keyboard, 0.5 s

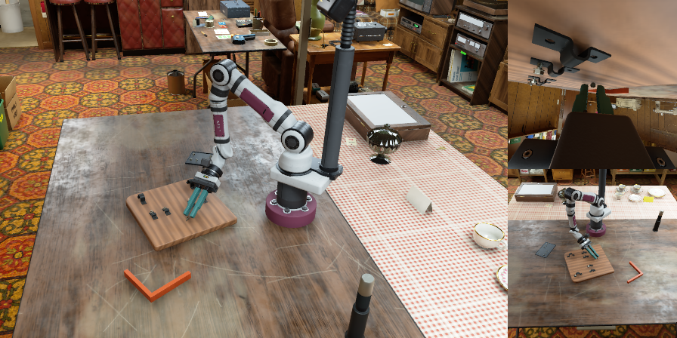R -177 892 1171, -39 51 -76, 89 0 -46, 13. Camera 932, 2 52 85, 100 -3 0

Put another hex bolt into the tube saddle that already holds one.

> a4 f6 s6
